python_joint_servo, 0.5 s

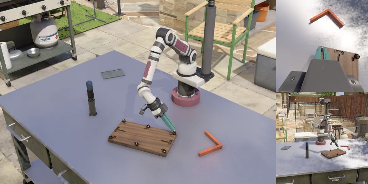R joints -8 45 104 25 65 -162, 327 182 64, -30 52 -80, 87 50 0, 6. Camera 1370 1070 1114, -58 -63 -52, -72 69 -3
arm.servo_j([-0.141, 0.778, 1.818, 0.430, 1.129, -2.821])
arm.gripper.move(0.006)

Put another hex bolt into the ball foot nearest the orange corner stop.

arm.servo_j([-0.139, 0.794, 1.813, 0.440, 1.129, -2.833])
arm.gripper.move(0.000)
